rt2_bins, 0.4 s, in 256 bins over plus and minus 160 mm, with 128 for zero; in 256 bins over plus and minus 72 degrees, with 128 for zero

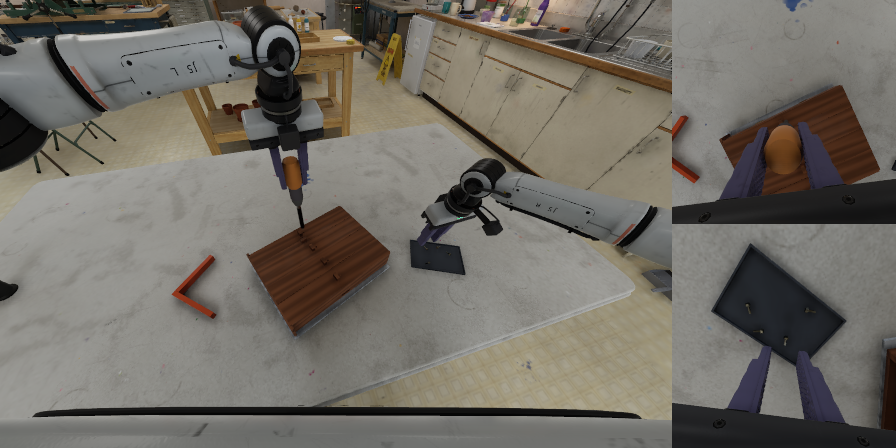R 538 -270 43, 16 6 -99, -32 95 0, 33. L 552 98 249, 16 5 -99, 34 -94 1, 37. Base. Head 0 50. Camera 147 0 575, 64 0 -77, 0 -100 0

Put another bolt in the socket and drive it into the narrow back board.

0 129 129 112 128 128 128 236 128 127 120 128 129 128 202 128 128 128 128 128
